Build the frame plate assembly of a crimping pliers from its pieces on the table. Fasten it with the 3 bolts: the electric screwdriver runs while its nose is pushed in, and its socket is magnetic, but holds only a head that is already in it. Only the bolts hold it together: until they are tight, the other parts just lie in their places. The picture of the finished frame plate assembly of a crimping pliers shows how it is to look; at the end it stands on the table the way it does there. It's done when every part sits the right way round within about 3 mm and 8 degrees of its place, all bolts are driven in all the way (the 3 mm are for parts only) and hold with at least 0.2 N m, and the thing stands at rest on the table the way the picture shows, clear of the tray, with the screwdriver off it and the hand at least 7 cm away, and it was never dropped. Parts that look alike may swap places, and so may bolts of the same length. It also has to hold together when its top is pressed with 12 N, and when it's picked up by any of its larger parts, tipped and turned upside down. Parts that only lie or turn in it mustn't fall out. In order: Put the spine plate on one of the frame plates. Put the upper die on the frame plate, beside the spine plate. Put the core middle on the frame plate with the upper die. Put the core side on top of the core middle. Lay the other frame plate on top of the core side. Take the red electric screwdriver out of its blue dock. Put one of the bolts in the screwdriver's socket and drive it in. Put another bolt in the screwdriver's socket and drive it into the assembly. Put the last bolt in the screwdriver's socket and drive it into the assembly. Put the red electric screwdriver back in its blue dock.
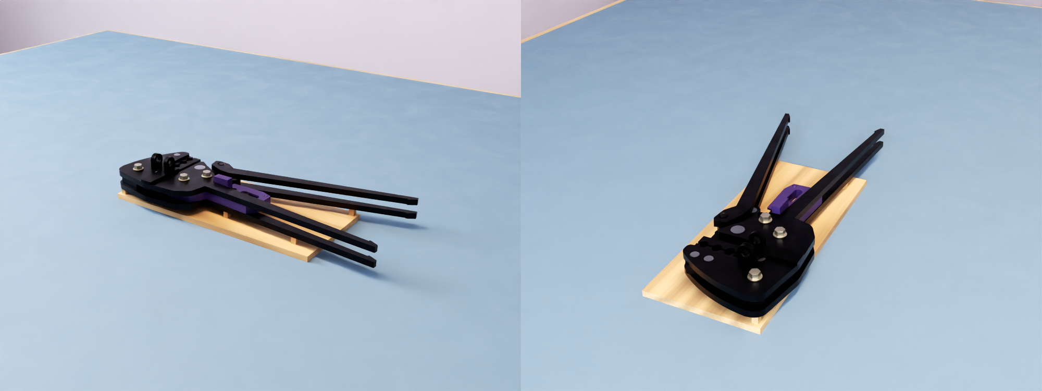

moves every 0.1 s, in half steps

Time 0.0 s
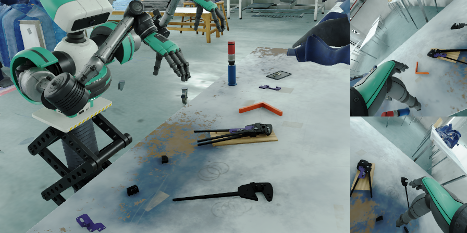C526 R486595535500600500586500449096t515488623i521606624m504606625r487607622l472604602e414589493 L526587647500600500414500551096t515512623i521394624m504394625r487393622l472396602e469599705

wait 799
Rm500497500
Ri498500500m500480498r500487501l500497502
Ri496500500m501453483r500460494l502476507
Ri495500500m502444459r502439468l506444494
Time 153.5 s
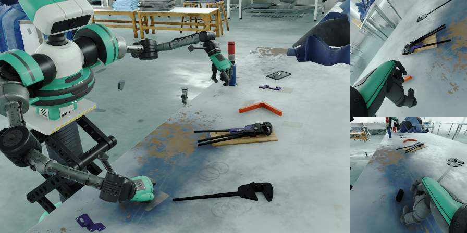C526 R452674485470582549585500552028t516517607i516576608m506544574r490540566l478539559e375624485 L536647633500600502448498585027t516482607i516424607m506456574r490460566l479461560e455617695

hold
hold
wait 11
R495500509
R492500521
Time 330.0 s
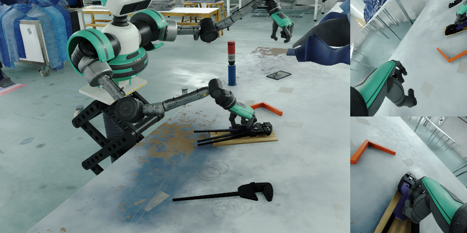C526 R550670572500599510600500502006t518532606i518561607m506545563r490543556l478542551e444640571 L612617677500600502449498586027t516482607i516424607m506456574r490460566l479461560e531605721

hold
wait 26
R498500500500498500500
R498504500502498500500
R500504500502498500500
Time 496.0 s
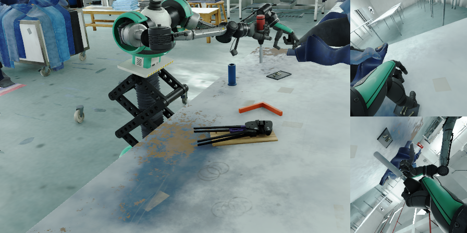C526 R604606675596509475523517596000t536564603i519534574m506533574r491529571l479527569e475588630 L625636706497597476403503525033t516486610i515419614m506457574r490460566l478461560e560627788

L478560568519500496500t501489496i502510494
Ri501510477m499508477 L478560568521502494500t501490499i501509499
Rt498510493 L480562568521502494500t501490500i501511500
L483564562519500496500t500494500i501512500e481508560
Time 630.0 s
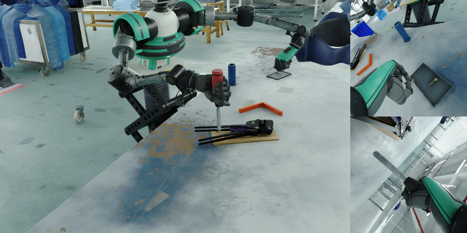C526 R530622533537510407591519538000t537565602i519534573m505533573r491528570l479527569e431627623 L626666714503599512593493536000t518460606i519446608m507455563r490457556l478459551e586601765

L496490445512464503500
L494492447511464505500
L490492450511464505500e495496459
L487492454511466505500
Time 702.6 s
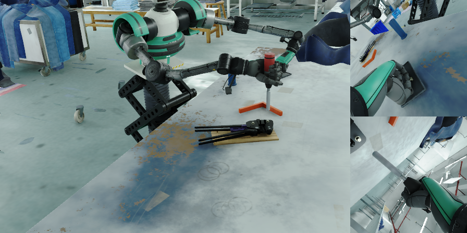C526 R586621569566510426572518567000t537565602i519534573m505532573r492528570l479527569e470627634 L626678731497600499587504549000t518460605i519446607m507455563r490458556l478458551e582617781

Rr498512480 L500466502m500501503r500500502l501501502
L498456500i500503498m500501504r500501503
L496462500t501497499i501504498l501501502
Lt501496498m500500501r500500501l500500501
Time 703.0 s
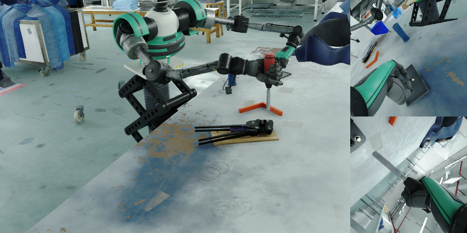C526 R586621569566509426572518567000t537565602i519534573m505532573r491528570l479527569e470627634 L626670731497600499587503549000t518460605i519446607m507456566r490459559l479459553e582615783

R500498500502500502500 L500494500t501495498i501505497r500499500
Li500506497m500499499r500499499l500500499
R500496502 Lt501494497i501506496m500499498r500499498
Li501507496l500499498
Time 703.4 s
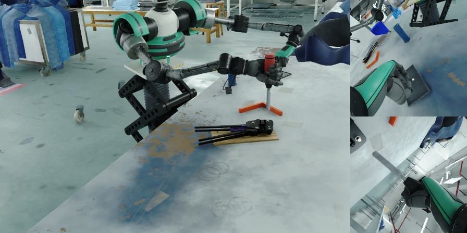C526 R586621569566510426572519567000t537565602i519534573m505532573r491528570l479527569e470626634 L626670730497600499587503549000t518460606i519446607m507455566r490458558l478459553e582615783

Lt501493497m500500498r500499498
Lm500500498
Ll500500499
hold
Lr500500499
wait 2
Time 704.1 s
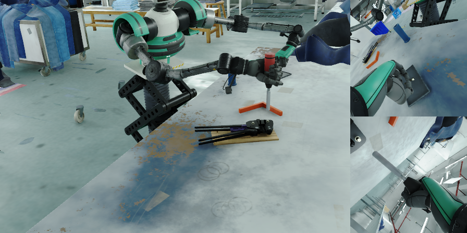C526 R586621569566510426572519567000t537565602i519534573m505532573r491528570l479527569e470626634 L626670730497600499587503549000t518460606i519446608m507455563r490457556l478458551e582615783

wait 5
Rr499512481
hold
Lt500494496
hold
hold
Li502508495
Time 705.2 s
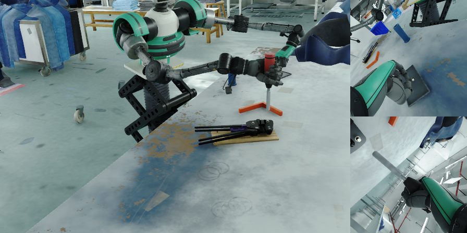C526 R586621569566510426572519567000t537565602i519534573m505532573r491528570l479527569e470626634 L626670730497600499587503549000t518460606i519446608m507455563r490457556l478458551e582615783

hold
hold
hold
Lt501493497i500507495
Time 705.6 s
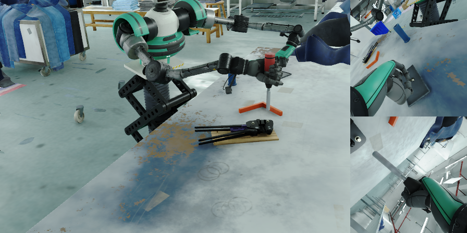C526 R586621569566510426572519567000t537565602i519534573m505532573r491528570l479527569e470626634 L626670730497600499587503549000t518460606i520446608m507455563r490457556l478458551e582615783

Rr499512480
hold
hold
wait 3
L498498500502498500500t501490495i502510493
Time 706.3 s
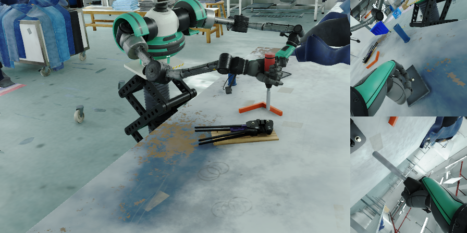C526 R586621569566510426572519567000t537565602i519534573m505532573r492528570l479527569e470626634 L626670730497600499587503549000t518460606i519446607m507455563r490457556l478458551e582615783

L495494491504494502500t502485491i503515489m500500501r500500501
L490490481504488504500t503483489i504517487
L483484470505478507500m499500500
L478484461509472507500m500500499r500500499
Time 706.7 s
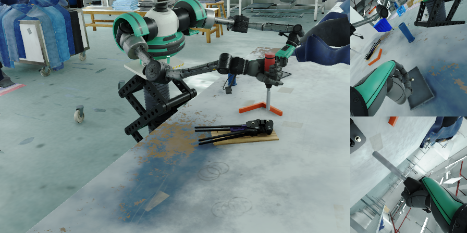C526 R586621569566510426572519567000t537565602i519534573m505532573r492528570l479527569e470626634 L624668727494600501582504557000t517459606i519446607m506455564r490457557l478458551e582615783

L475486457511468509500
Rr498512480 L473486455511466513500
L471488452508466515500
L469490452509466513500
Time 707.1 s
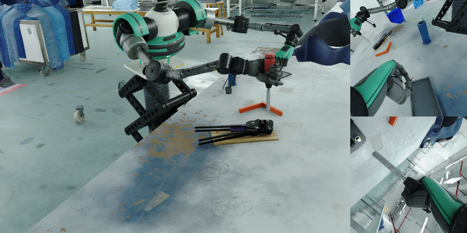C526 R586621569566510426572519567000t537565602i519534573m505532573r491528570l479527569e470626634 L618665717484598507566505575000t517459606i519446607m507455563r490457556l478458551e582616782

L469492454508466515500
L469492454508466517500
Ri502510479 L469494454506468517500
L467494456506468517500e500500504
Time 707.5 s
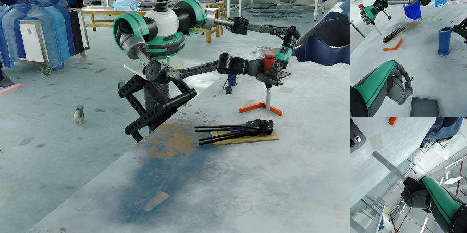C526 R586621569566510426572519567000t537565602i519534573m505532573r491528570l479527569e470626634 L612664707471595508545506589000t518459606i519446607m507455563r490457556l478458551e581618782

L467492458506468519500
L467492458506468521500
L467494456506470521500
L467496456505470523500
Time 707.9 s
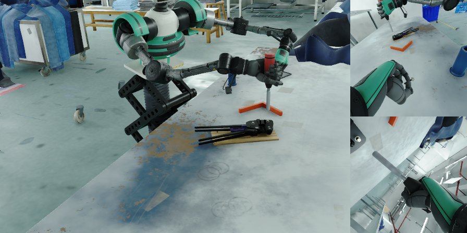C526 R586621569566510426572519567000t537565602i519534573m505532573r491528570l479527569e470626634 L604662697456590504522506597000t518459606i519446607m507455563r490457556l478458551e581618783

L467494458505470523500
Rl499514478 L468492460505470523500
L468492460505472525500
R497494506502500500500 L469492458505472525500
